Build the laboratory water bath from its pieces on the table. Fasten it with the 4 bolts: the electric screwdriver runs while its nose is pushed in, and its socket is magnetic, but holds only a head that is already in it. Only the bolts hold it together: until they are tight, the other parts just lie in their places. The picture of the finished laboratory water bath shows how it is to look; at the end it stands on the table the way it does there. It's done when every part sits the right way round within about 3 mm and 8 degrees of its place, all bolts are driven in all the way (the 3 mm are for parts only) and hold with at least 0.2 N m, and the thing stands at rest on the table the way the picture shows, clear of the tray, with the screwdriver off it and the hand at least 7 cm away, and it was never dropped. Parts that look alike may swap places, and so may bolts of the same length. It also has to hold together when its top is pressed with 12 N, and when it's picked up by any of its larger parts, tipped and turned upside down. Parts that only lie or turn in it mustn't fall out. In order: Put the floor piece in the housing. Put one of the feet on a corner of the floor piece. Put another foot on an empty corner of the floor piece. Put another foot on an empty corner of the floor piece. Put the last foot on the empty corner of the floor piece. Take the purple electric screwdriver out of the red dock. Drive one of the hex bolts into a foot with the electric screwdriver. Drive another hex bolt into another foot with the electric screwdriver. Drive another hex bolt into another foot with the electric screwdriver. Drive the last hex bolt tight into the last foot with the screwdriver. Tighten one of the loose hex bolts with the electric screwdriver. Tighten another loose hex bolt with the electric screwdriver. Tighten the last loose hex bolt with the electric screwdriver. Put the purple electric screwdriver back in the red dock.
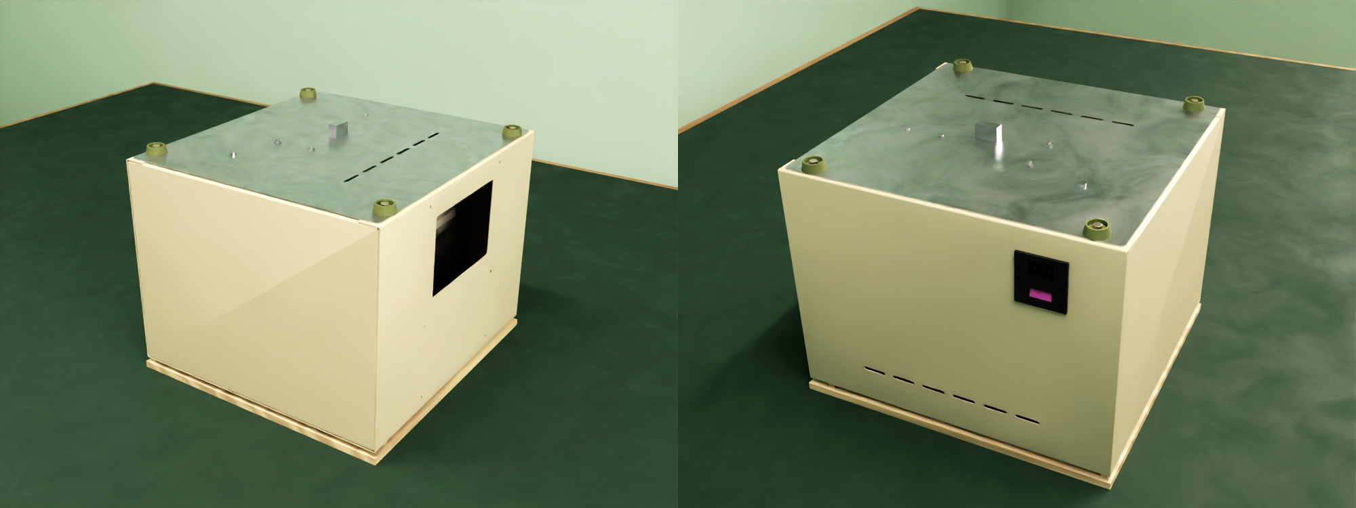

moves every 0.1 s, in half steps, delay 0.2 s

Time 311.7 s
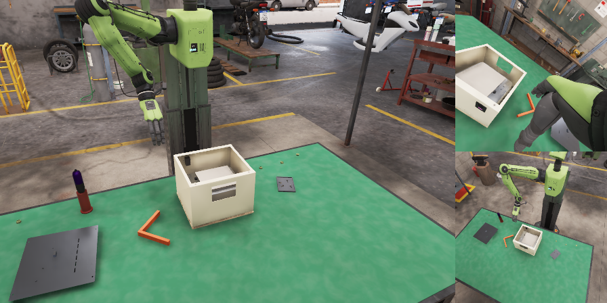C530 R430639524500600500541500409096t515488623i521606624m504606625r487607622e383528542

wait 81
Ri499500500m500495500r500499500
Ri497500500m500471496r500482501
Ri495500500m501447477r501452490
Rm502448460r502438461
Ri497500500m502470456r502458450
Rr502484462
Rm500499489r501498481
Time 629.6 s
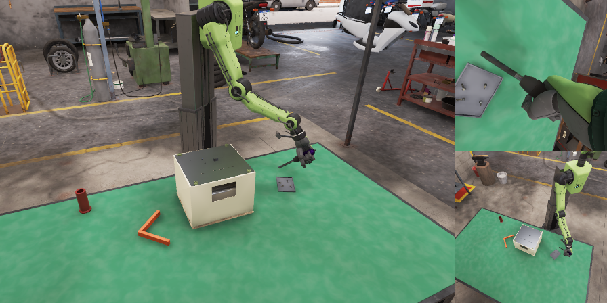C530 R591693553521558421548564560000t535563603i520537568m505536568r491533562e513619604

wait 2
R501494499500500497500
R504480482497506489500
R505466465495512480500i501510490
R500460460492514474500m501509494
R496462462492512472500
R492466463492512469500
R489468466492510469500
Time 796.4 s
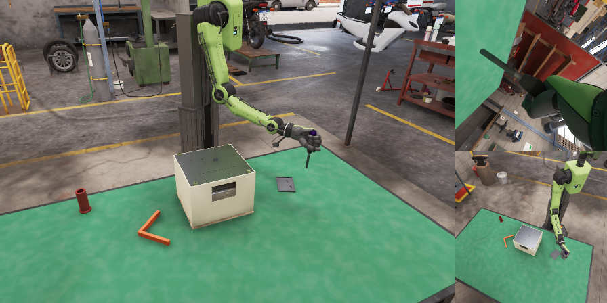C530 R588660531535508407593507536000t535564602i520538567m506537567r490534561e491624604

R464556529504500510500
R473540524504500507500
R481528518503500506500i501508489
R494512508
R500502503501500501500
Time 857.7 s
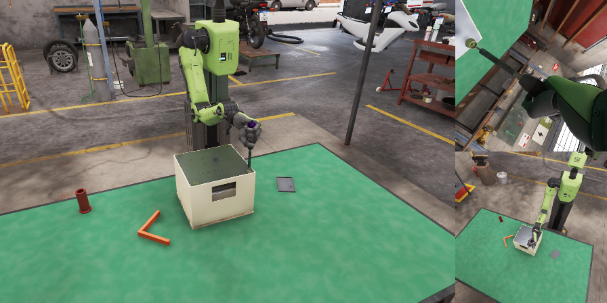C530 R515625483481506402598505481000t535564602i520538567m505537567r490534561e468644594

R501504501
hold
R500502500
R500502500m501508495
R501504501
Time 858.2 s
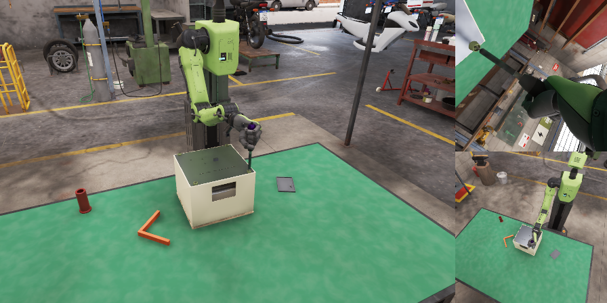C530 R515627483481506402598505481000t535564602i520538567m505537567r491534561e468645594

hold
R500504500
hold
Rm500508495
hold
hold
Rm499508495
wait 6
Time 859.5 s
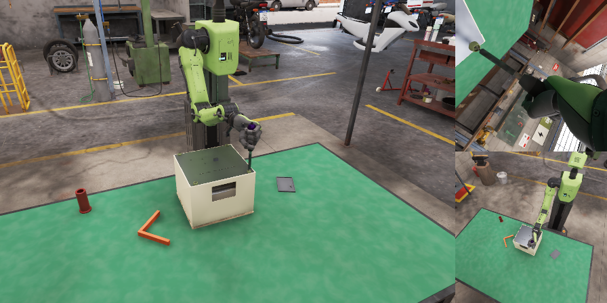C530 R515627483481506402598505481000t535564602i520538567m505537567r491534561e468645594

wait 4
R500500500
R500494500
R499492501500500500500m501508494
hold
R499498501
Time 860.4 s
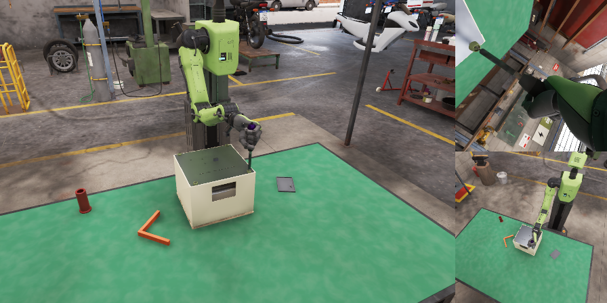C530 R515627483481506402598505481000t535564602i520538567m505537567r491534561e468645594

hold
R501502501
R501504501
R501504501m499508495
R499504501
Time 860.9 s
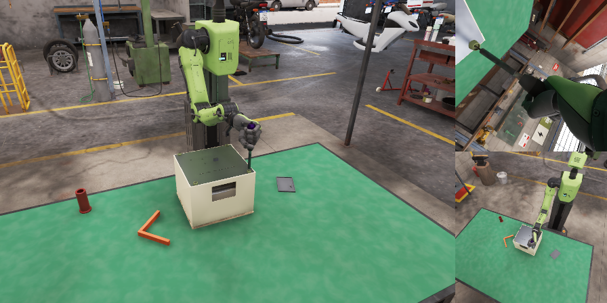C530 R515626483481506402598505481000t535564602i520538567m506537567r491534561e467645594

Rr498510493
R500500500
hold
R501498501
hold
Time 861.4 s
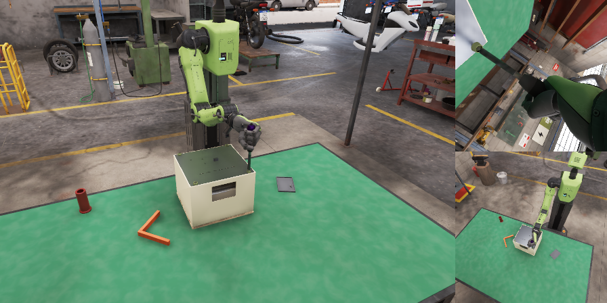C530 R515628483481506402598505481000t535564602i520538567m505537567r490534561e467645594

Rr500509492
hold
hold
hold
Ri500509490
hold
hold
hold
Rm501508495
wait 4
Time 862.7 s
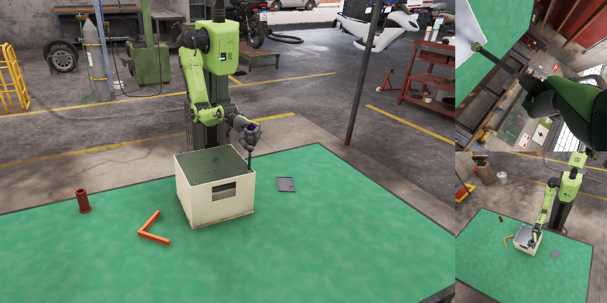C530 R515627483481506402598505481000t535564602i520538567m506537567r491534561e467645594

Ri501508489
Rm499508494
hold
R501500501r499510493
R501502501
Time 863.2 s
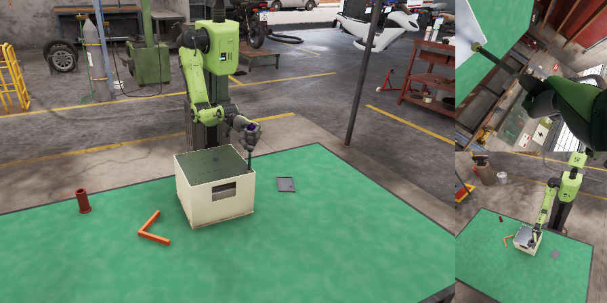C530 R515627483481506402598505481000t535564602i520538567m506537567r491534561e467645594

R501504501
Ri501509490
hold
hold
Rm500508495
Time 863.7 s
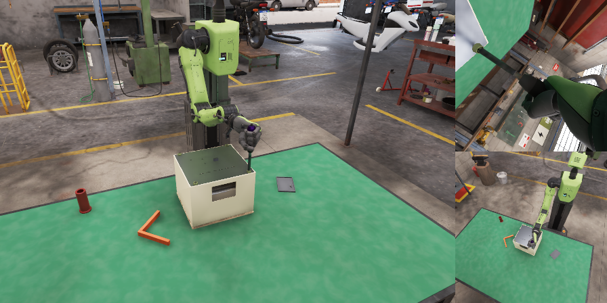C530 R515628483481506402598505481000t535564602i520538567m505537567r491534561e467645594

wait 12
Ri502509490
hold
hold
R500500500m501508495
R500502500
R500504500i501509490
R499506499
R500508497
R500510497m500508495
R497512497
R499510496m499508495r500509492
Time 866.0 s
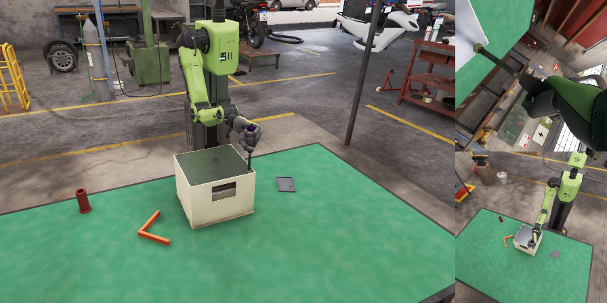C530 R515629483481506402598505481000t535564602i520538567m506537567r491534561e467645594

Ri500509490
R500510497
hold
R500510500
R499510501i501509490
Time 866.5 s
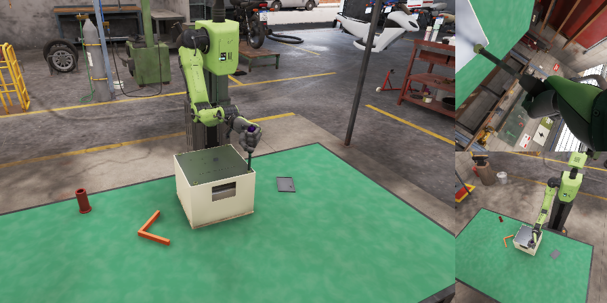C530 R515629483481506402598505481000t535564602i520538567m505537567r491534561e468645594

R494510500
Rr499509492
R494510497
R494510497
R496510496
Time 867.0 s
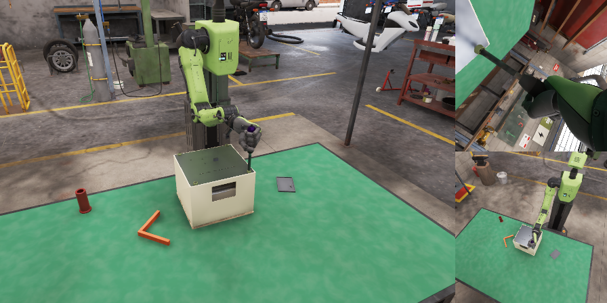C530 R515629483481506402598505481000t535564602i520538567m505537567r491534561e467645594

hold
R499510496
R501510496
R500508497i502509490
R497508500m501508494
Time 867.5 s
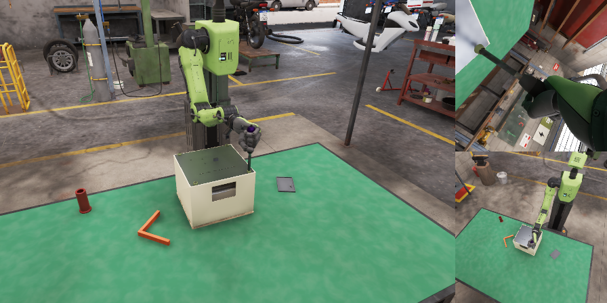C530 R515629483481507402598505481000t535564602i520538567m505537567r490534561e467645594

hold
hold
hold
hold
hold
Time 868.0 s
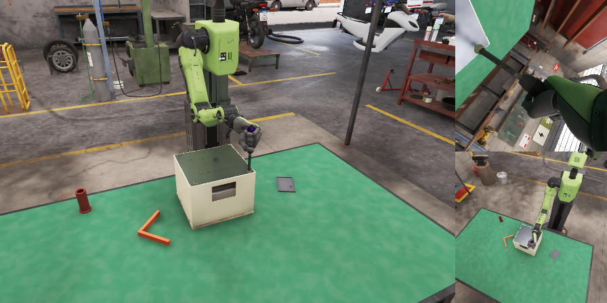C530 R515629483481506402598505481000t535564602i520538567m506537567r490534561e467645594

hold
Ri501509490
Rm500508495
hold
hold
Rm499508495
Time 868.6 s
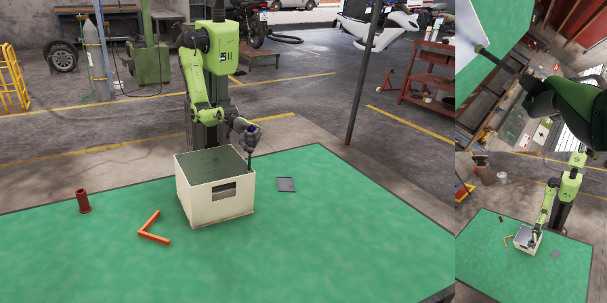C530 R515629483481506402598505481000t535564602i520538567m506537567r491534561e467645594

Ri500509491
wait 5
Ri501509490
hold
Rm501508495
Rr500510492
hold
Ri502509490
hold
hold
hold
hold
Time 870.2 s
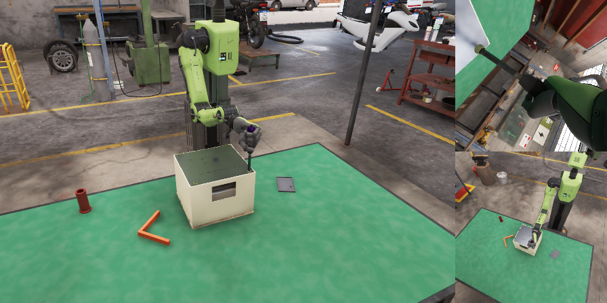C530 R515629483481506402598505481000t535564602i520538567m506537567r491534561e467645594

Rm499508495
hold
Ri501509490
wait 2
Rr499510493
hold
Ri500509490
Rm500508495
hold
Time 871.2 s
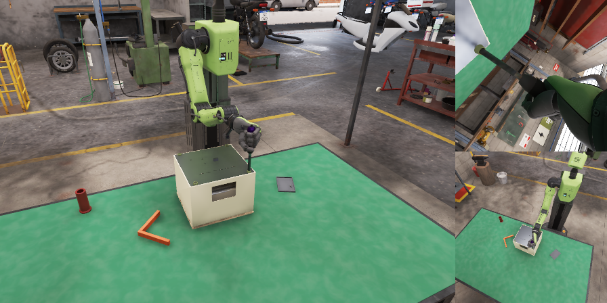C530 R515629483481506402598505481000t535564602i520538567m505537567r491534561e467645594

Rr499509492
hold
Ri501509490
hold
Rm501508494
hold
hold
hold
hold
Ri502509490
hold
Rm500508495
hold
hold
hold
Ri501509490
Rm499508495
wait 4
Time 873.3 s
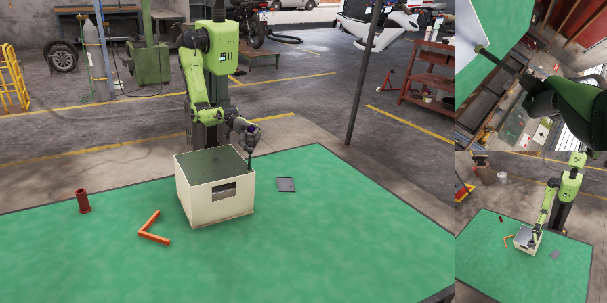C530 R515629483481506402598505481000t535564602i520538567m505537567r490534561e467645594

hold
hold
hold
Ri500509490m500508494
hold
hold
Rm501508495
hold
Ri501509490
hold
Rr500509492
hold
hold
hold
Rm500508495
Ri502509490
hold
hold
Rm499508494
hold
Ri501509490
hold
hold
hold
hold
Rm500508495
hold
hold
Ri500509490
Rr499510492
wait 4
R499490499i501509490
R500464497499500499500m501508495
R507436499496500490500
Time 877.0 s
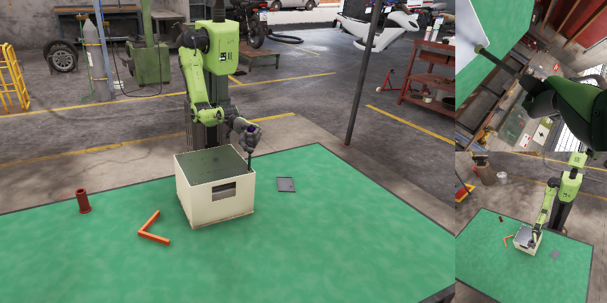C530 R515629483481507402598505481000t535564602i520538567m505537567r491534561e467645594

R513422507495500480500
R524444516495498474500
R532482521497496475500i501509490
R527504516499496482500
R513504507m499508495
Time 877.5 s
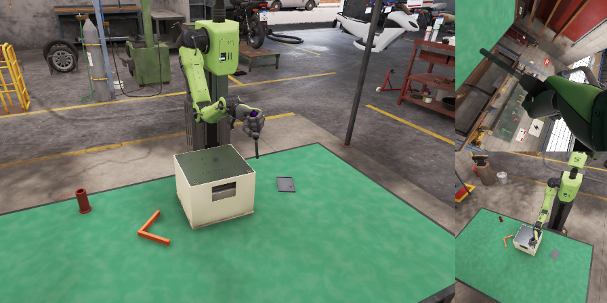C530 R520616485484506401598488483000t535564602i520538567m506537567r491534561e471644594

hold
hold
hold
Rr499510493 B500500502
R510498504 B500500510
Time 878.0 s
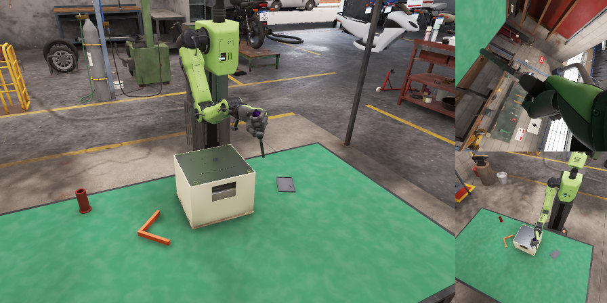C530 R521616486485506401597484484000t535564602i520538567m505537567r491534561e472644595

R531498509501496499500 B500500525
R559498517501494499500 B500500540
R575498525501492501500 B500500552
R575498527501492501500 B500500562
R562496529501492499500 B500500569
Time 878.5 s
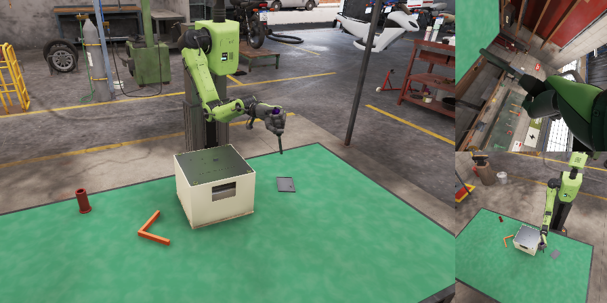C530 R546616493497506400599484496000t535564602i520538567m505537567r491534561e482643596

R545498526501494499500 B500500572
R528498520 B500500571
R510498510r499509492 B500500566
R493496496 B500500559
R476498481500504500500m501508494 B500500548
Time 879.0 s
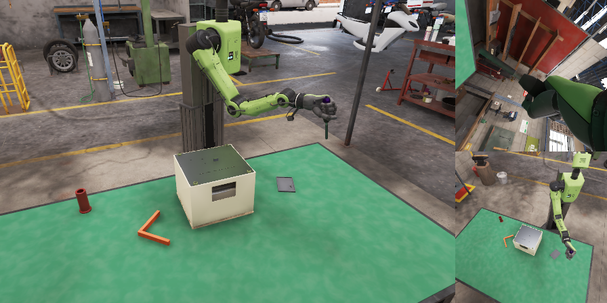C530 R601616525528506404595484527000t535564602i520538567m505537567r491534561e510640606

R462498467500506500500 B500500536
R451500456500506500500i502509490 B500500521
R444500446501508499500
R444500446501508499500
R454498459500506500500m499508495
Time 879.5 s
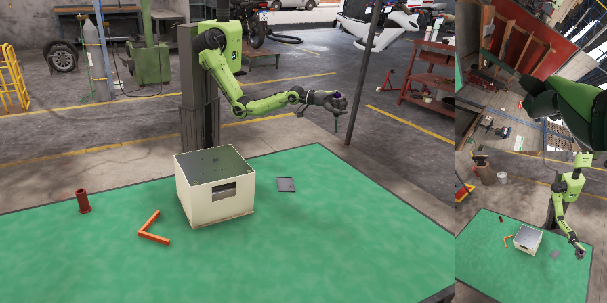C530 R610616533536506407592484535000t535564602i521538567m506537567r491534561e513643604

R472498477501504501500
R489498491i501509490
hold
Ri500509490
hold
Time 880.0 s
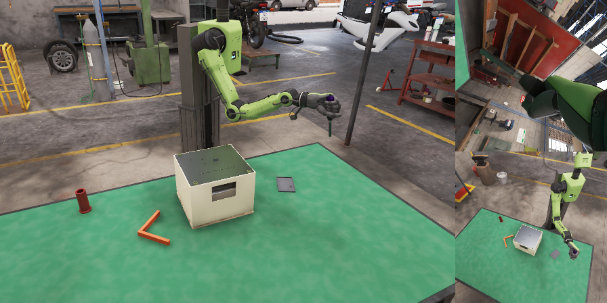C530 R603616527533506406593484532000t535564602i521538567m505537567r491534561e509644600

Rr499510493
hold
hold
hold
hold
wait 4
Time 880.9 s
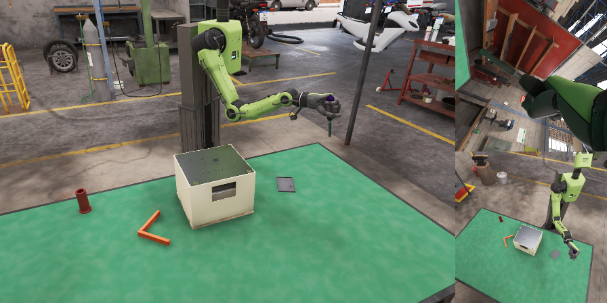C530 R603616527533506406594484532000t535564602i520538567m505537567r490534561e508644600

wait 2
R496512501501500501500
R487540498500500506500
R479568498499502510500
R470584498498502513500
R466590497500502514500
R465592498500502514500
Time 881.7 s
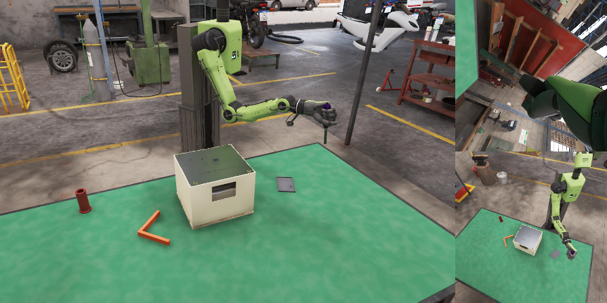C530 R600627526532507405594489531000t535564602i520538567m505537567r490534561e505646601

R465594501500502514500
R465594504500500514500m501508495
R462594504500500514500i501509490
R460594505501500516500
R462588507503500514500
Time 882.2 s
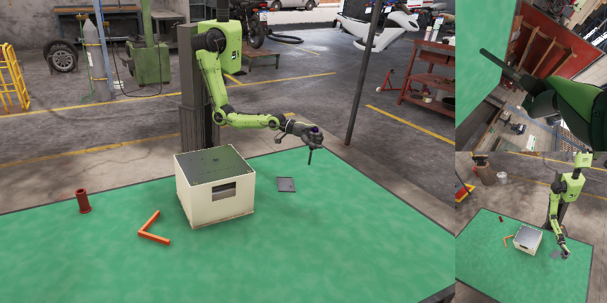C530 R589656527530510405595504530000t535564602i520538567m506537567r490534561e491652605

R466576505503500514500
R472560505503500511500m499508495
R477544505503500509500
R486526503
R494510503500500503500
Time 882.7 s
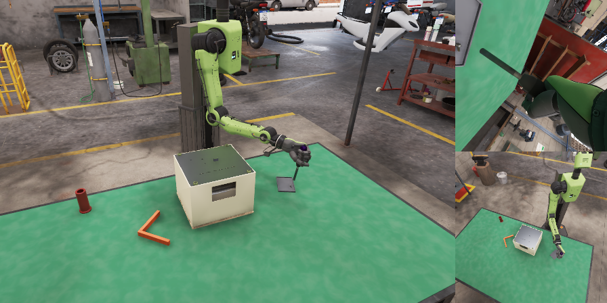C530 R580675528528515405594514530000t535564602i520538567m505537567r490534561e484654607

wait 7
Rm500508494
hold
hold
hold
hold
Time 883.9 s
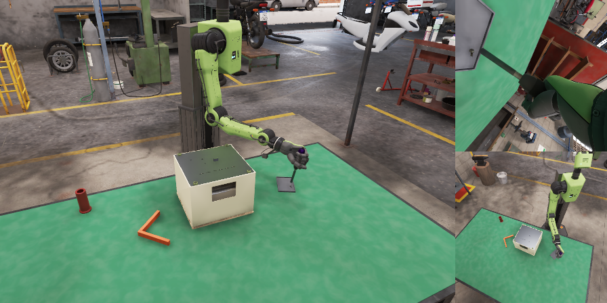C530 R579676528528515405594515530000t535564602i520538567m505537567r491534561e484654607

hold
Ri502508490r500510492
hold
hold
hold
hold
Ri500509490
hold
Rm500508495r499510493
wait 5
Rr498510493
hold
hold
hold
R500500500
R497504494501500499500
R493508487500500497500
R494510491
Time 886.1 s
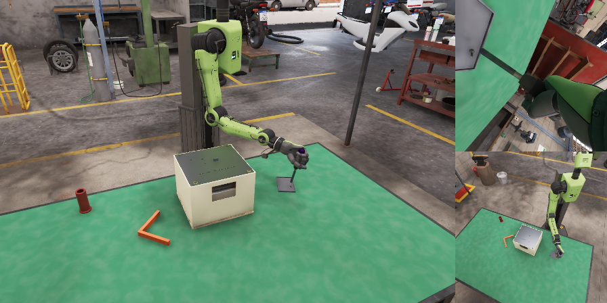C530 R579677528528515405594515530000t535564602i520538567m506537567r490534561e484654606

R499510499500500500500r500509492
R501506501
R500504500
R500504500
R500504497
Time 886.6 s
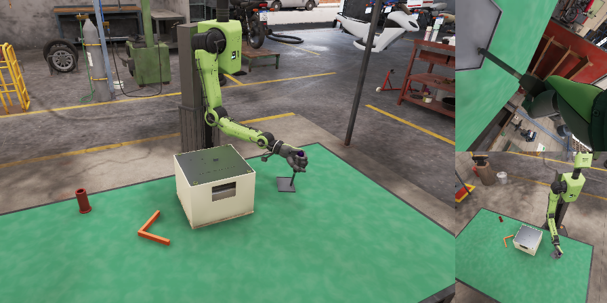C530 R578679526528513405595514529000t535564602i520538567m506537567r491534561e484654606

R496504496
R490502493
R487502493
R489502494500500500500
hold
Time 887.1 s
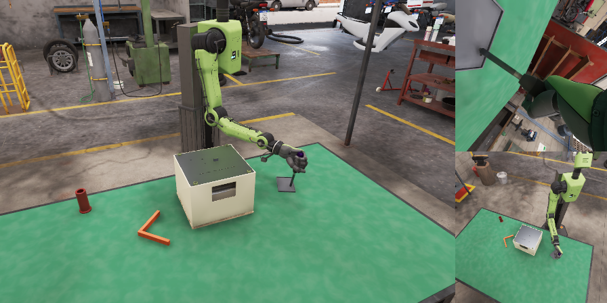C530 R577680525527514405595514529000t535564602i520538567m506537567r491534561e484653605

Rr499510493
hold
R500500503
R500494503
R500490503
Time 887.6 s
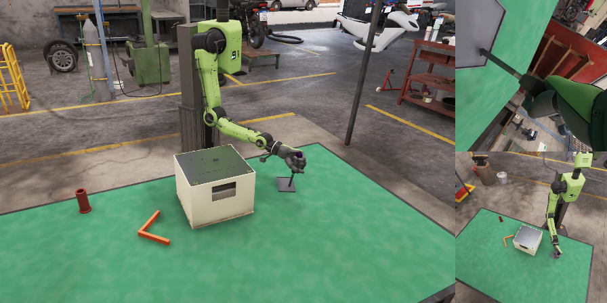C530 R576680525527514405595514529000t535564602i520538567m506537567r491534561e482654604

R501484501
R500482503499500499500
R503486511
R506490517500498500500
R506494514
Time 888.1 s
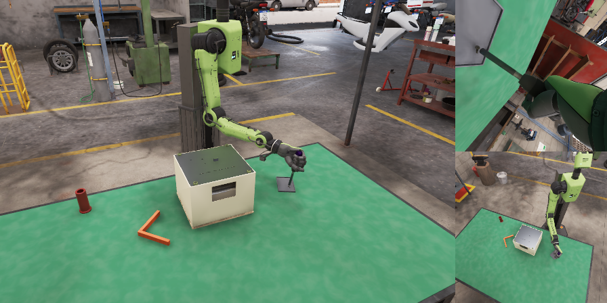C530 R576677525527514405595514529000t535564602i520538567m506537567r491534561e482654605

hold
hold
Rm499508495
hold
hold
hold
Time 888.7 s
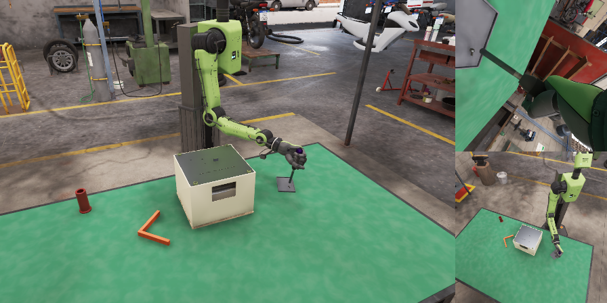C530 R577676527528513405594514530000t535564602i521538567m505537567r491534561e482654607

hold
Rm500508495
hold
hold
hold
hold
Ri502508490
hold
Rm501508494
Rr499509492
Ri501508490
hold
hold
Ri500508490m499508495
hold
hold
hold
Rr499510493
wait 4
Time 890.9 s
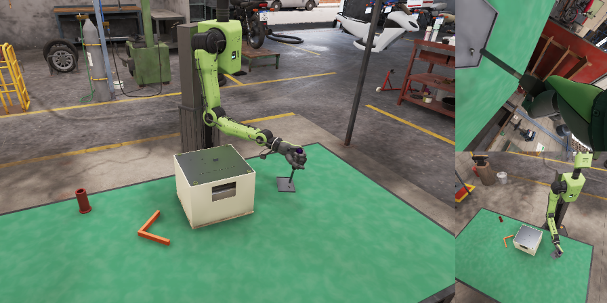C530 R577676527528513405594514530000t535564602i520538567m505537567r490534561e482654607

hold
hold
hold
hold
hold
hold
Rm500508495
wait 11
R500502497
R497508489501502501500
R496512487503502503500
R497512494
R500508500m501508495
R501506501
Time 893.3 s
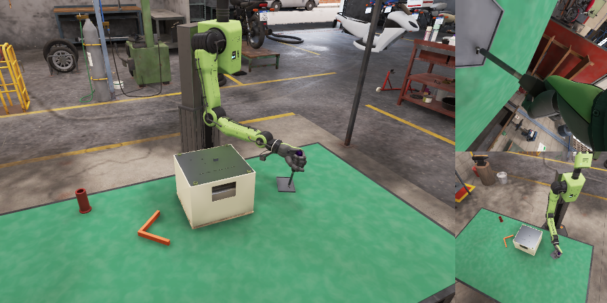C530 R576679525527514405595515529000t535564602i520538567m505537567r490534561e482654605

R501504501
R501504501
R499502504
R496502510m499508494
R494502514
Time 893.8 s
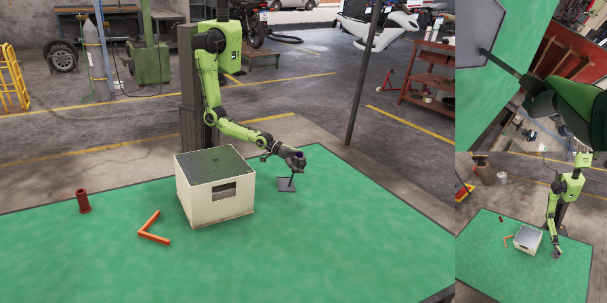C530 R576680525527514405595515529000t535564602i520538567m506537567r490534561e483654605

R496502513
R496500507500500500500
R499502501
hold
R500500500m500508495
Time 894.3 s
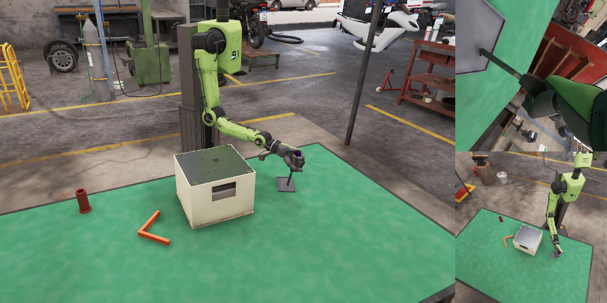C530 R575680527527515405594515529000t535564602i520538567m505537567r490534561e481654607

R500496500i501509490
R500492500r500510492
R500486500
R500482500
R501484504
R506488514
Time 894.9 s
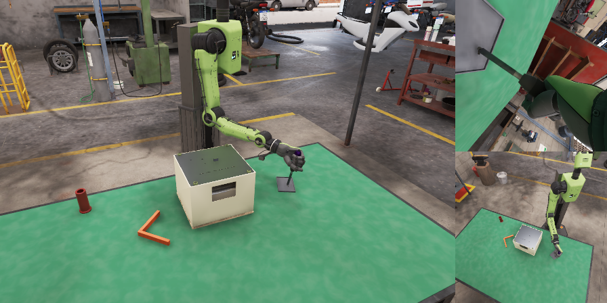C530 R575678527527515405594515529000t535564602i520538567m505537567r491534561e481654607

R506494517500498500500
hold
hold
R500498500501500499500
Rr499510493
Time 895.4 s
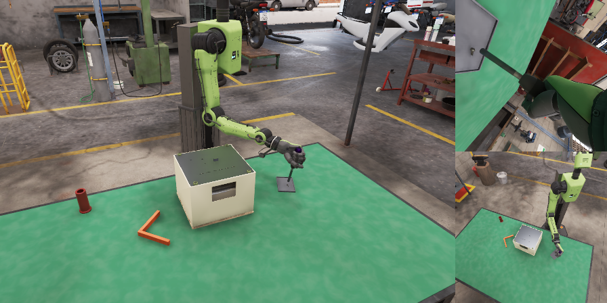C530 R576676530528514405594515530000t535564602i520538567m505537567r491534561e481655608

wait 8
Rr498509492
hold
hold
hold
hold
hold
Rr500510493
hold
hold
hold
hold
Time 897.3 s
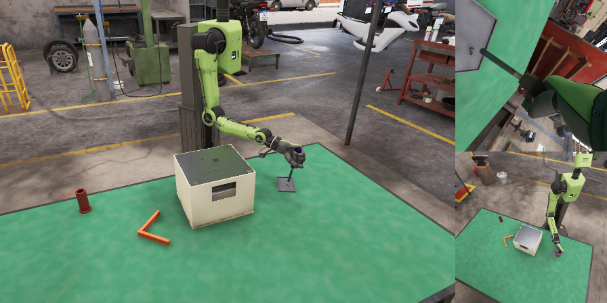C530 R576676529528514405594514530000t535564602i520538567m506537567r491534561e481655608

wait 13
Rm500508494
hold
Rr499509492
hold
hold
hold
hold
hold
hold
hold
hold
R497500500
R486506491501500501500
R477512486500502503500r499510493
R485512490
R494512497
R500510500m500508495
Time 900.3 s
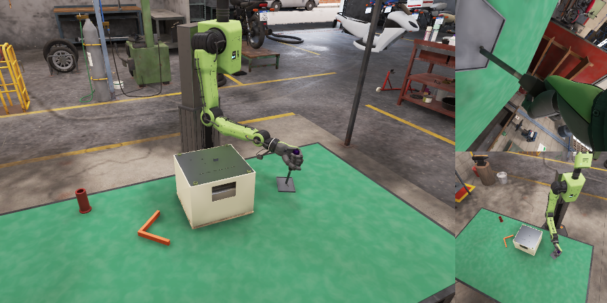C530 R573678527527514405594516529000t535564602i520538567m506537567r491534561e478655607

R501508501
R503504503
R504502504
R508500506503500500500
R511500509
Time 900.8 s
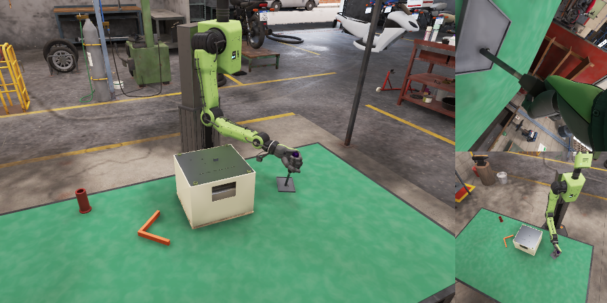C530 R573681527527514405594516529000t535564602i520538567m506537567r491534561e479654607

R511498509
R511498506
R510498504500500500500
R511500503
R511500503
